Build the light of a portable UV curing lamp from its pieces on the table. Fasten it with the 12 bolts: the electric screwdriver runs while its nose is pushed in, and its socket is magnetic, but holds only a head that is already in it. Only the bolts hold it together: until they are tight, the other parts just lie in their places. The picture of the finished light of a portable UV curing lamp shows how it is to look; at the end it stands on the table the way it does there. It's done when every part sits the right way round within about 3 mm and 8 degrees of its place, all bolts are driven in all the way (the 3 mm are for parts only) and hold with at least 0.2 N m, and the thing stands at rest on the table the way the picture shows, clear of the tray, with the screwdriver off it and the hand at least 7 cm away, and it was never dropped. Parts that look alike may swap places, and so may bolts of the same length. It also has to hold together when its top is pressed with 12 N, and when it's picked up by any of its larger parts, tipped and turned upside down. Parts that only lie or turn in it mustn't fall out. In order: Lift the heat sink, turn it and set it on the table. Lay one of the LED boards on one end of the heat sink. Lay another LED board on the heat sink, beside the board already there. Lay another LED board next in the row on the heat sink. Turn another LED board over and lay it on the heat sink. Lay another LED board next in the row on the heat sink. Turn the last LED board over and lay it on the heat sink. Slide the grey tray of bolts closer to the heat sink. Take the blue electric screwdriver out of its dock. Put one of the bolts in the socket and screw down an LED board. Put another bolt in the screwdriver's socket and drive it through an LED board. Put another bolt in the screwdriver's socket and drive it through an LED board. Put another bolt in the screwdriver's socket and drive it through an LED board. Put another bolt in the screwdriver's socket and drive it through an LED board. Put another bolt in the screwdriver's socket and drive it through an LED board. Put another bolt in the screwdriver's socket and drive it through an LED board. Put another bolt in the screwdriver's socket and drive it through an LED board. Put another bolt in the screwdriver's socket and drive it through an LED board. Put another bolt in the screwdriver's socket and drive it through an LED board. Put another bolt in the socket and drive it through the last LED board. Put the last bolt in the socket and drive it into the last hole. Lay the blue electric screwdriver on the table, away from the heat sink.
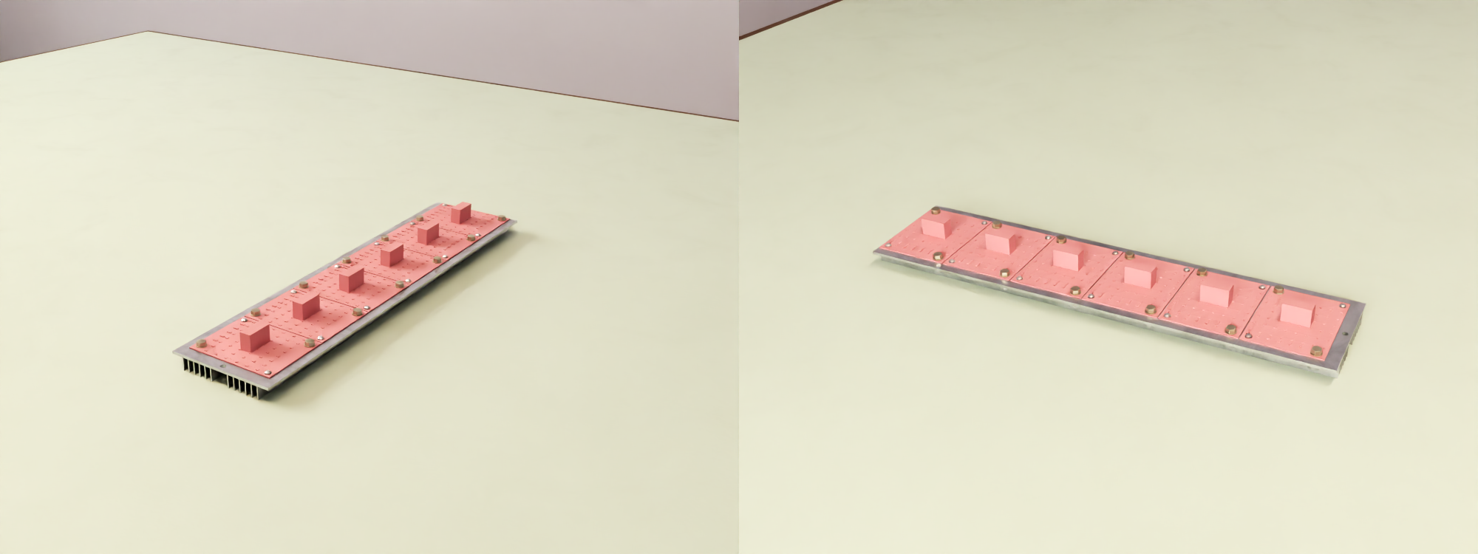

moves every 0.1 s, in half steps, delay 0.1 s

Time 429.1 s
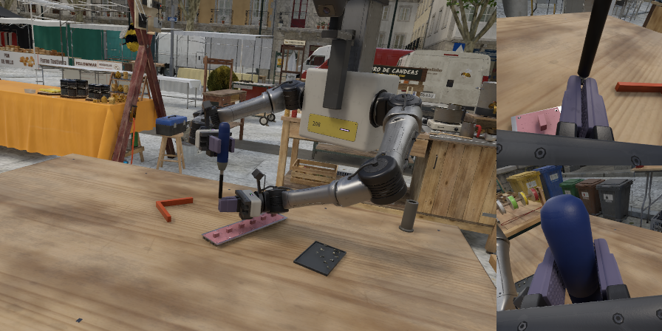C517 R489560486548498412412500452031e464563608 L487605490405501467467500595003e592568466

R498500504
hold
R496500498
R497500496
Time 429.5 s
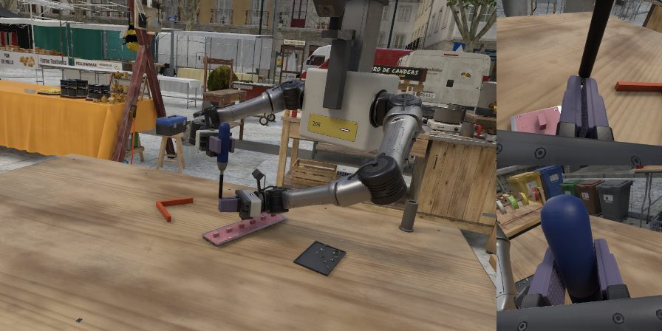C517 R489560487548497412412500452031e464564609 L487605490405502468468500595003e592569466

R498500495
R502498496
R503498499 L500498500
R502500501
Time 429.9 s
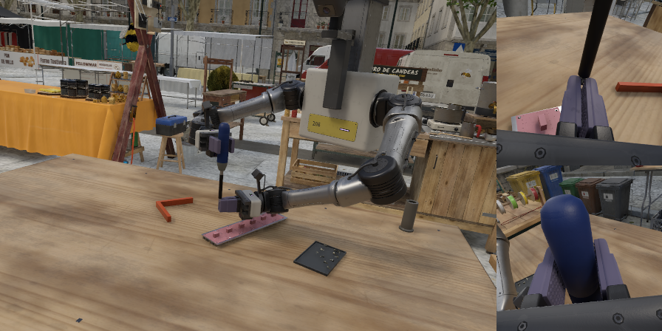C517 R489560486548498412412500452031e464563608 L487605489406501467467500594003e592568466

R499504502
R498506499
R498510499
R501510498
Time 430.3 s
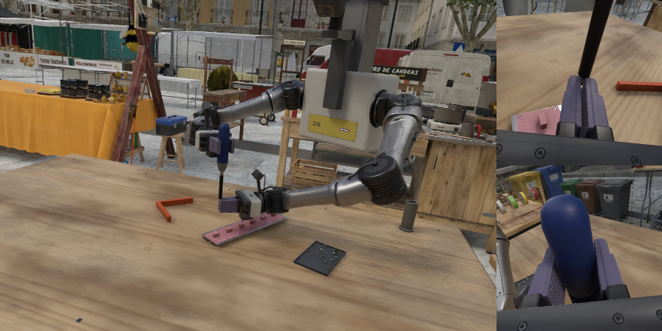C517 R489560486548498412412500452031e464564608 L487606489406502467467500595003e592569466

R500508500
R500506500
hold
hold
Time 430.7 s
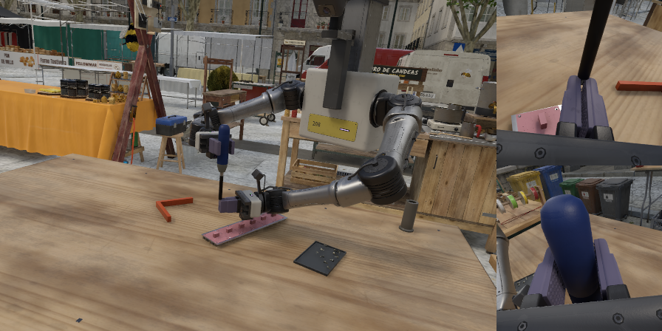C517 R489561486548498412412500452031e464565609 L487606490405502467467500595003e592569466

hold
R500502500
R500498500
R500494500
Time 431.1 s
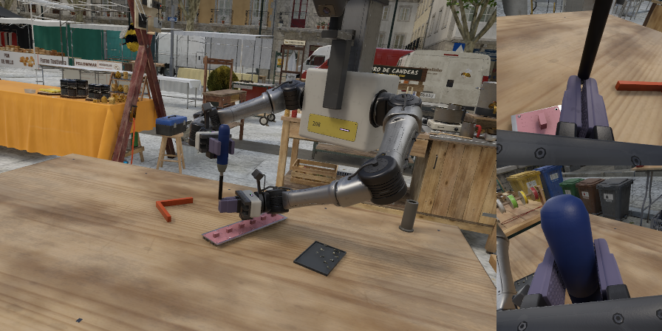C517 R489561486548498412412500452031e464565608 L487606490405502468468500595003e592568466

hold
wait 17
L500500500500500500514
L500500500500500500511
hold
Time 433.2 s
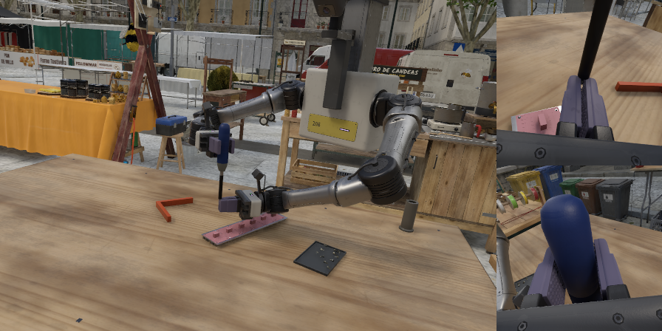C517 R489560486548498412412500452031e464564609 L487605490405502467467500595003e592568466

hold
hold
hold
hold
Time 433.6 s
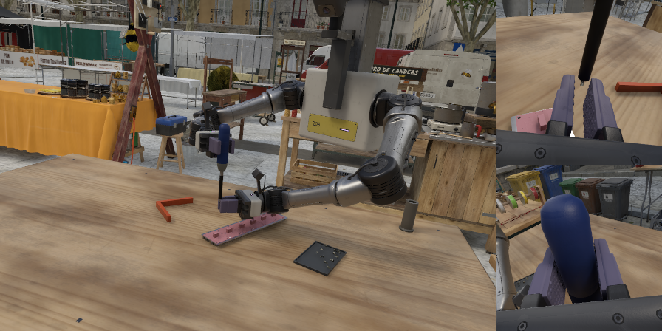C517 R489561486548498412412500452031e464564609 L487605490405502467467500595014e592568466

hold
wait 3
L508500502500500496500
L518502505501502489500
R497506496 L528510503505506478500
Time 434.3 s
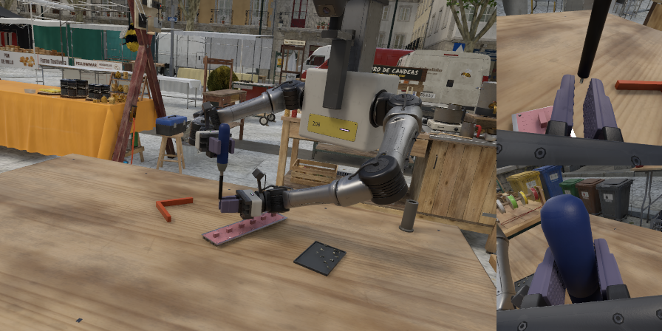C517 R489560486548498412412500452031e464564609 L488605490405504468468501595014e593568465

R495514493 L533520501510508467500
R489528487 L519538485511508461500
R482542482 L497554471512510459500
R477554479 L487552468509508466500
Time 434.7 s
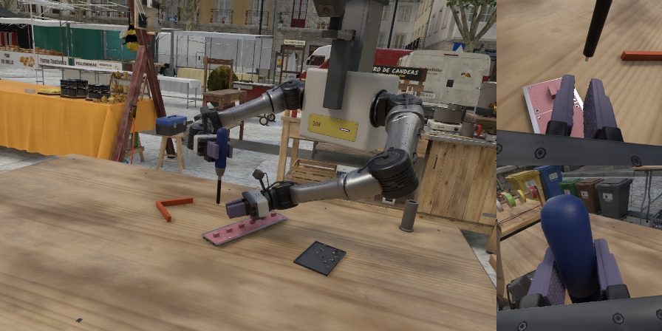C517 R488565484548498412412500452031e465566607 L493611489408528474473501596014e596562461

R474556475e520530474 L490534477508506477500e483470498
R478556477 L498518487
R482548479 L498506495500500496500
R485536485 L500502500499500497500
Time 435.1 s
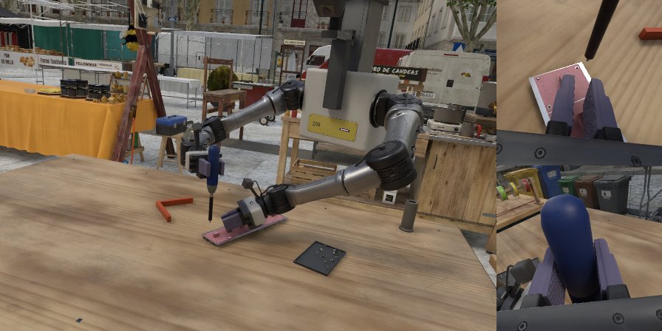C517 R483576480548498413412500452031e469573602 L492618484411541479477500597014e594557460

R488522489
R491510495
hold
hold
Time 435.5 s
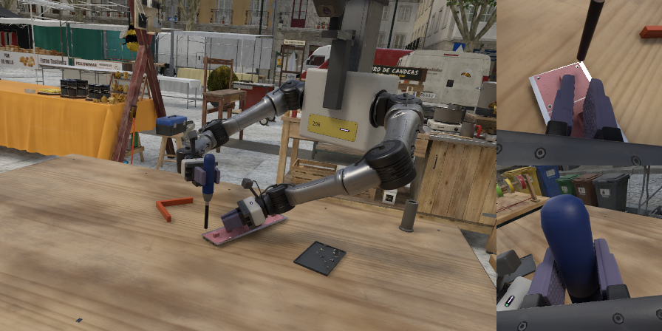C517 R481581478548498412412500452031e472576599 L492618484412542478477501597014e593556461

hold
hold
hold
hold
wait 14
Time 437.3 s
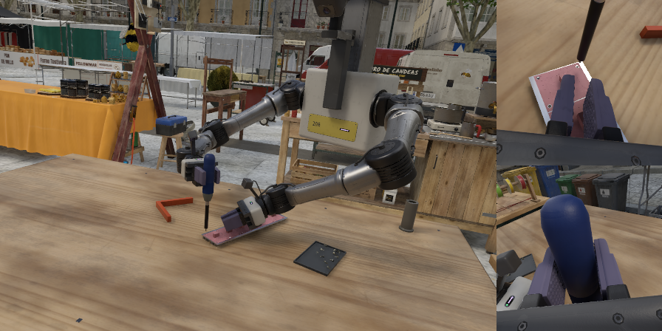C517 R481581478548498412412500452031e472576599 L492618484412542478477501597014e593556461

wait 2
L496498498500502500486
R499500497 L492496494501506498500
R497500496 L482490486501512494500
R497502496 L469484477501520489500
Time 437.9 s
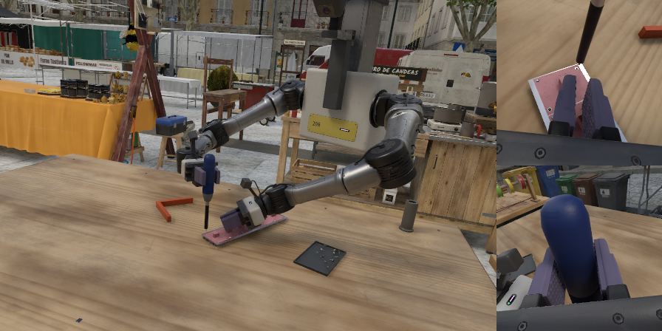C517 R481581478548498412412500452031e472576599 L491617484412543481479501598007e593556460

R496504498 L464486474502524488500
R498508499 L474506480503518490500
R500510500 L489522490503510495500
R502510501 L498526499
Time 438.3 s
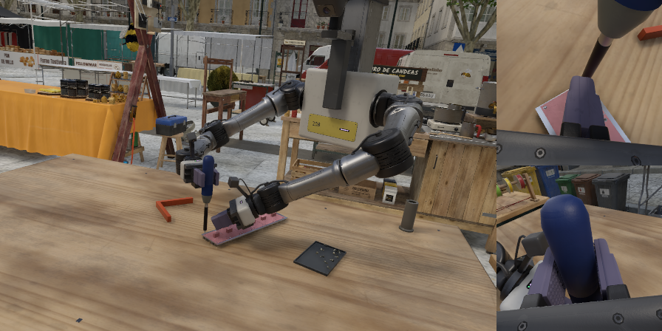C517 R480582477548498412412500452031e473576598 L485617479413550494493500600000e590549460

R499508502 L500514500
R498504499 L498506499
R498502499 L500508500
R501502498 L502508501
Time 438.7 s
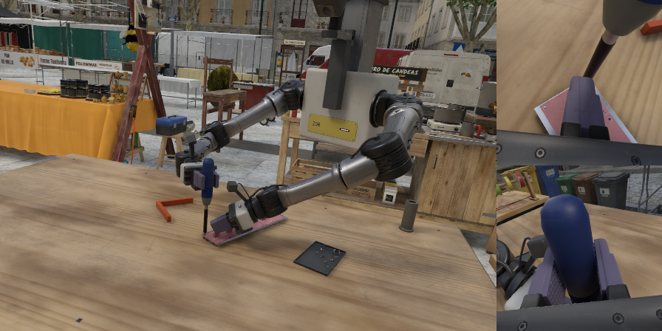C517 R480584477548498412412500452031e473577598 L484619479413549495494500600000e590552461

hold
R503502499
R504502502
R504502505
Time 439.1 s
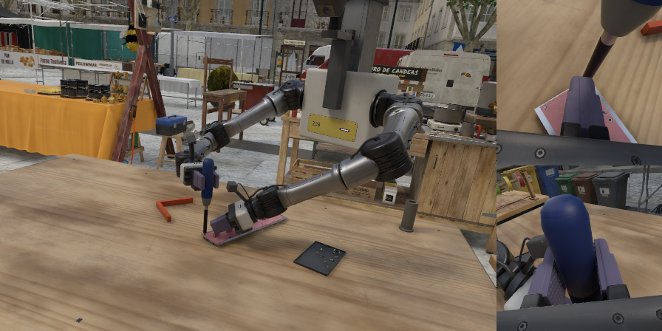C517 R480584477548498412412500452031e473577598 L484619479413549495494500600000e590552461

R502502505
R500504504
R496504503
R498504499
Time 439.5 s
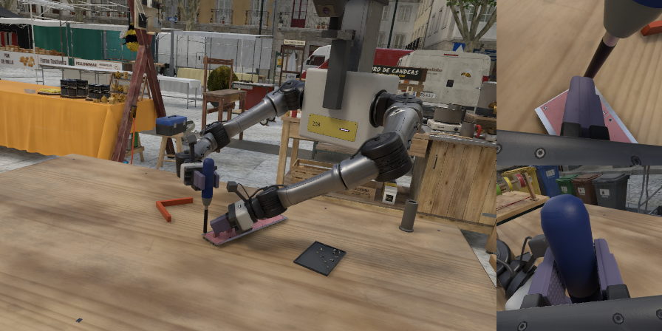C517 R480584478548497412412499452031e473578599 L484619479413549495494500600000e590552461

R499506497
R504506497
hold
R504504502
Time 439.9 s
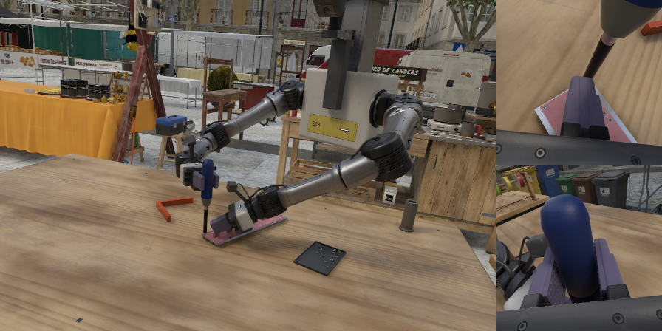C517 R480584477548498412412500452031e473578598 L484619479413549495494500600000e590552461

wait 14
R502506501
hold
hold
R504506502
R503506499
hold
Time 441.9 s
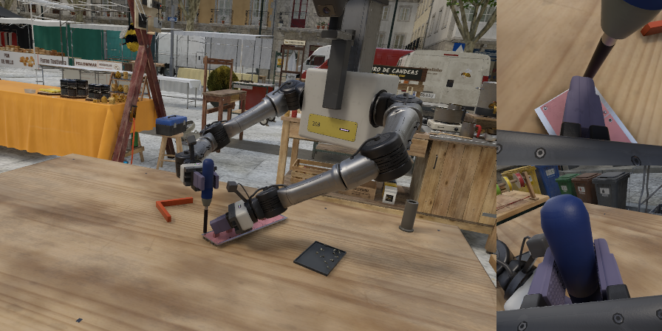C517 R480584477548498412412500452031e473578598 L484619479413549495494500600000e590552461

hold
R502504501
hold
hold
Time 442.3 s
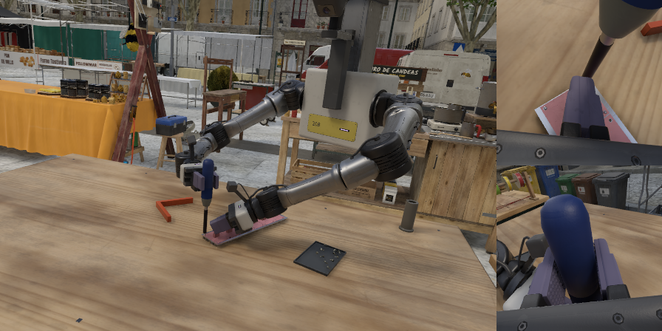C517 R480584477548498412412500452031e474578598 L484619479413549495494500600000e590552461

R501506503
R503506504
R502506505
R503506506
hold
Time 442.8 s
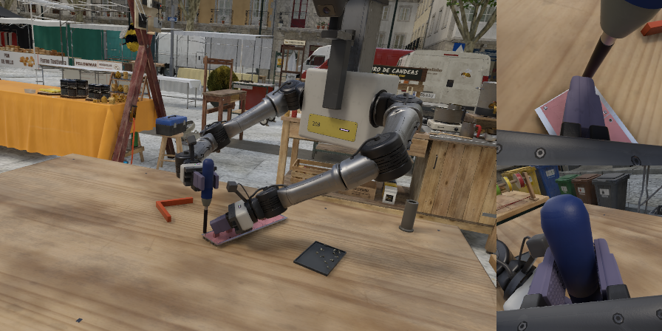C517 R480584477548497412412499452031e474578598 L484619479413549495494500600000e590552461

R505506503
hold
hold
R504508500
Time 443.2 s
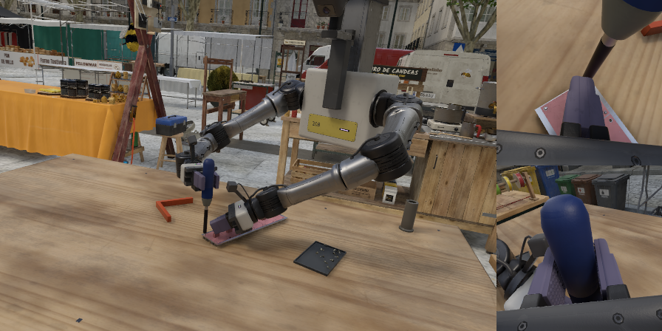C517 R480584477548497412412499452031e474578598 L484619479413549495494500600000e590552461

hold
R503506499
hold
R504506502
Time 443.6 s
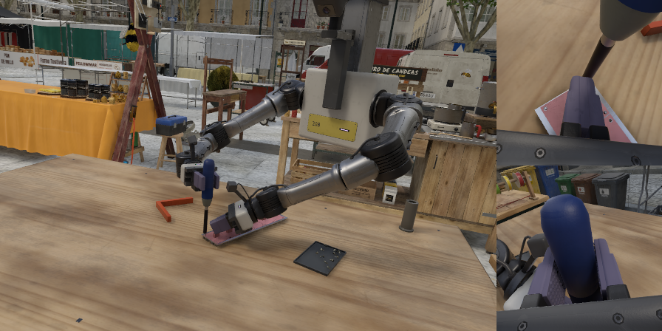C517 R480584477548498412412499452031e474578598 L484619479413549495494500600000e590552461

hold
hold
hold
R502506501
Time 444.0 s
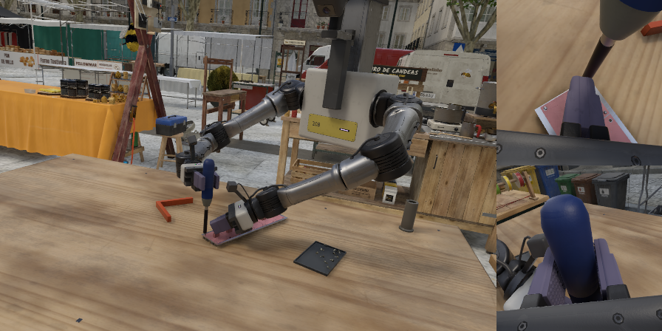C517 R480584477548498412412499452031e474578598 L484619479413549495494500600000e590552461

R501506498
hold
R504506502
R504506505
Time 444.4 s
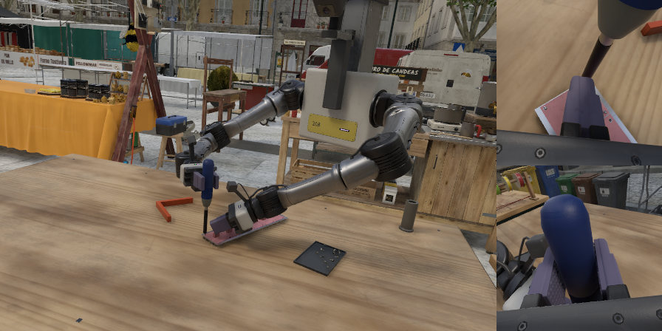C517 R480584477548498412412500452031e474578598 L484619479413549495494500600000e590552461

hold
hold
hold
R499506502
R497506501
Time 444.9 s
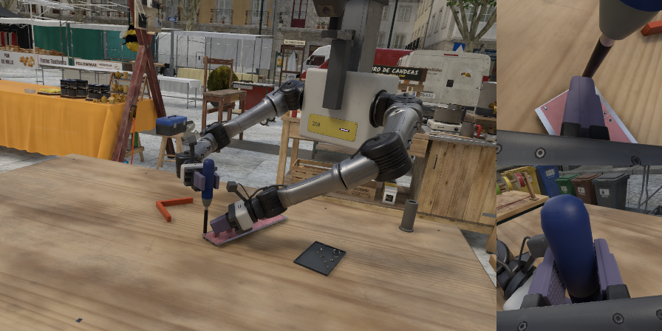C517 R480584477548497412412499452031e474578598 L484619479413549495494500600000e590552461

hold
R500506504502498501500
R503506504
R503506504
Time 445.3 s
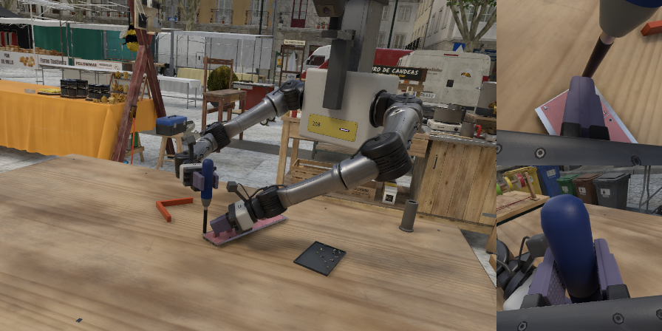C517 R480584477549497413413500451031e474578598 L484619479413549495494500600000e590552461

hold
hold
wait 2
R502506505
R501506507
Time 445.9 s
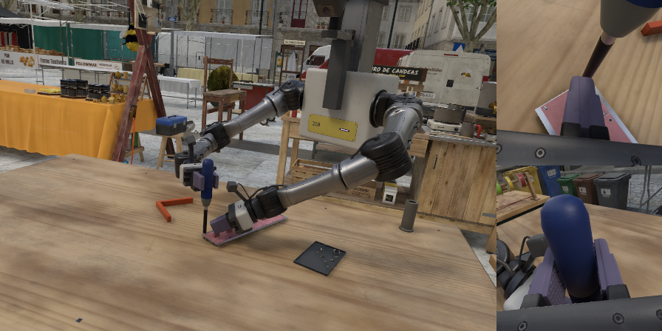C517 R480584477549497413413500451031e474578598 L484619479413549495494500600000e590552461

R503508508
hold
R503506506
hold
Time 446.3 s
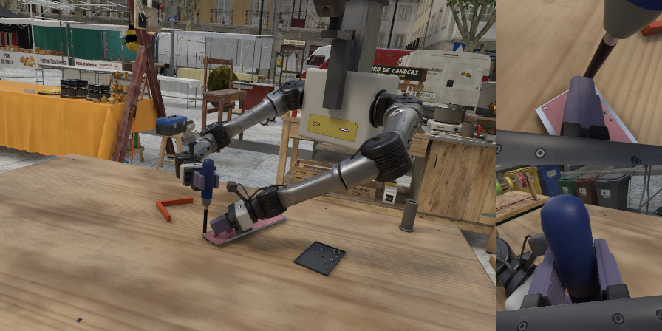C517 R480584478549497413413499451031e474578598 L484619479413549495494500600000e590552461

R504508505
R505508503
R506506501
R504506502
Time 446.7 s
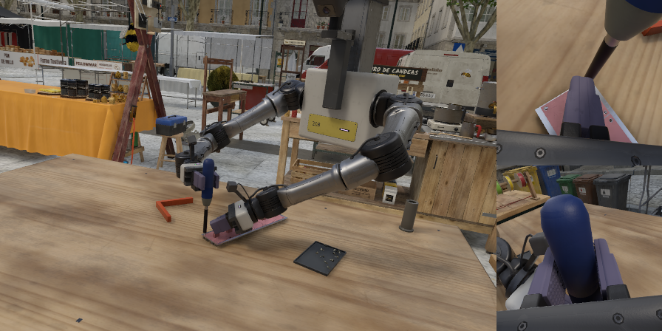C517 R480584478549497413413499451031e474578599 L484619479413549495494500600000e590552461

R503506504
hold
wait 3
R506508501
R507506499
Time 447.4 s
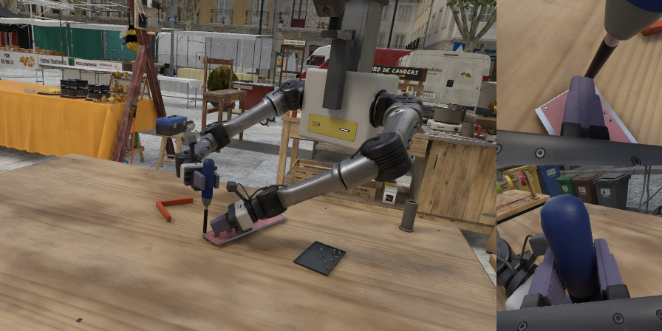C517 R480584478549498413413499451031e473578599 L484619479413549495494500600000e590552461

R508506497
R504506502
hold
hold
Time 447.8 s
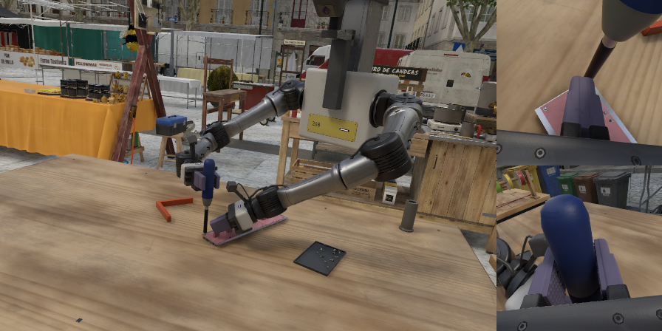C517 R481584477549498413413499451031e473578598 L484619479413549495494500600000e590552461

hold
hold
R504506500
R506506497
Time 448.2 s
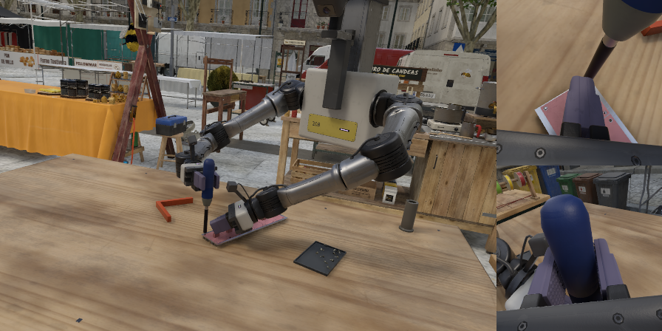C517 R481584477549498413413499451031e474578598 L484619479413549495494500600000e590552461

hold
R504506497
hold
R502504496
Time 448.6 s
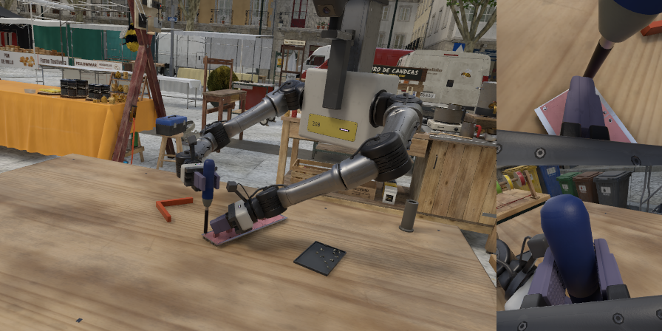C517 R481584477549498413413500451031e474578598 L484619479413549495494500600000e590552461

R504504500
hold
hold
hold
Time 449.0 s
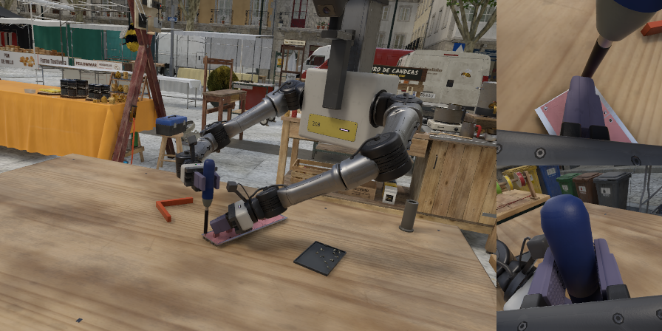C517 R481584477549498413413499451031e474578597 L484619479413549495494500600000e590552461

hold
R501506503
R497506501
hold
R499506502
R503506504
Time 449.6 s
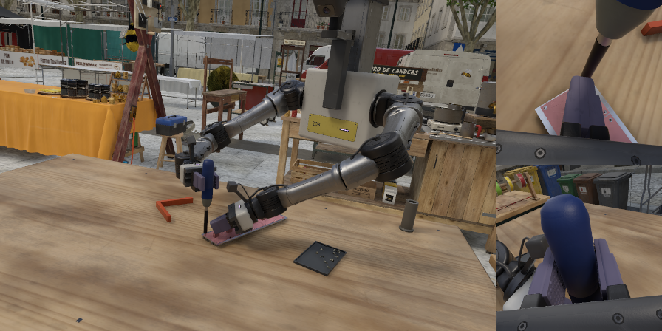C517 R480584476549498413413500451031e474578597 L484619479413549495494500600000e590552461

hold
hold
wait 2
R499506502
R496506503
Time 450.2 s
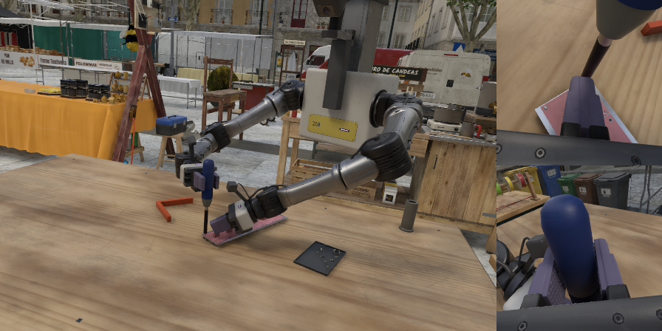C517 R480584477549497413413500451031e474578597 L484619479413549495494500600000e590552461

R498506504
R503506504
hold
R504506502502498501500
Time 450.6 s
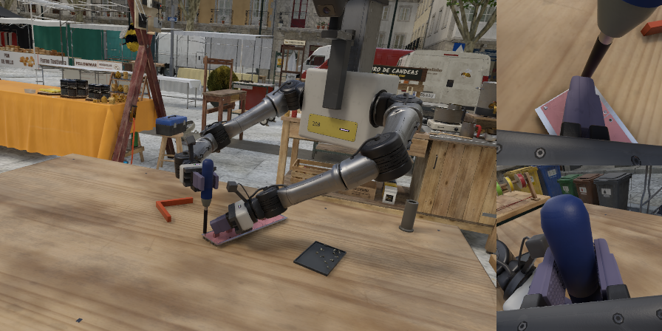C517 R480584477549497413413500451031e474578597 L484619479413549495494500600000e590552461

hold
hold
R500506504500500500500
R497506505
